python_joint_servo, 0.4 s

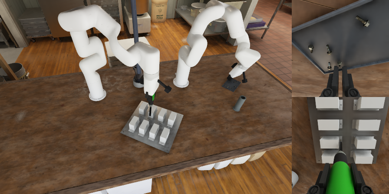R joints 35 -4 11 122 2 61 -7, 370 -1 984, 0 3 -100, 79 -61 -2, 34. L joints -91 15 17 133 -30 46 -36, 124 725 795, -32 -8 -94, 24 -97 0, 6. Camera 989 -171 1624, -68 16 -71, 22 98 0
right.servo_j([0.606, -0.065, 0.198, 2.130, 0.035, 1.057, -0.127])
right.gripper.move(0.034)
left.servo_j([-1.583, 0.267, 0.295, 2.330, -0.519, 0.803, -0.635])
left.gripper.move(0.006)

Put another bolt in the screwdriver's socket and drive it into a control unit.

right.servo_j([0.606, -0.066, 0.198, 2.128, 0.035, 1.060, -0.127])
right.gripper.move(0.000)
left.servo_j([-1.578, 0.275, 0.293, 2.335, -0.527, 0.791, -0.624])
left.gripper.move(0.009)
